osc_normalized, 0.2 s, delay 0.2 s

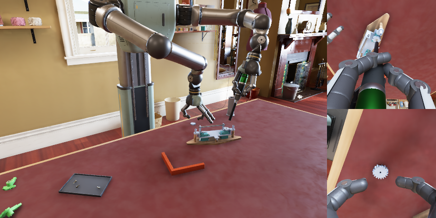R 301 146 792, 0 0 -100, 85 53 0, 40, tips 0 -30 129, 23 103 129, 0 28 131, -23 102 129. L 535 222 985, 3 -40 -92, 100 1 3, 22, tips 0 10 145, 23 5 140, 0 -31 149, -23 1 142. Base. Camera 1122 -569 1256, -79 50 -35, 54 84 -2

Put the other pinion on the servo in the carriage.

[-0.001, 0.003, -0.068, -0.002, 0.001, -0.007, 0.37, 0.000, 0.000, 0.000, 0.000, 0.000, 0.000, 0.000, 0.000, 0.000, 0.000, 0.000, 0.000, 0.000, 0.000, 0.000, 0.000, 0.000, 0.000, 0.89, 0.000, 0.000, 0.000, 0.000, 0.000, 0.000, 0.000, 0.000, 0.000, 0.000, 0.001, 0.007, 0.000, 0.000, 0.000]
